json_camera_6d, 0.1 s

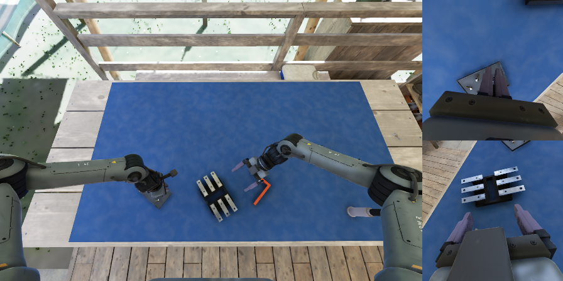R 141 181 786, -64 60 48, -50 -80 33, 94. L -220 229 802, 8 40 91, 31 86 -41, 8. Base. Head 0 68. Camera 904, 0 -37 -93
{"right": {"position": [0.141, 0.181, 0.786], "rotation": [-0.579, 0.028, -0.815, -0.502, -0.800, 0.329], "gripper": 0.094}, "left": {"position": [-0.220, 0.229, 0.802], "rotation": [0.947, -0.317, 0.055, 0.311, 0.859, -0.407], "gripper": 0.008}, "base": [0.000, 0.000, 0.000], "head": [0.000, 1.187]}

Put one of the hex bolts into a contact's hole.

{"right": {"position": [0.141, 0.181, 0.786], "rotation": [-0.580, 0.029, -0.814, -0.502, -0.800, 0.329], "gripper": 0.094}, "left": {"position": [-0.185, 0.221, 0.796], "rotation": [0.954, -0.277, -0.112, 0.183, 0.837, -0.515], "gripper": 0.005}, "base": [0.000, 0.000, 0.000], "head": [-0.001, 1.187]}
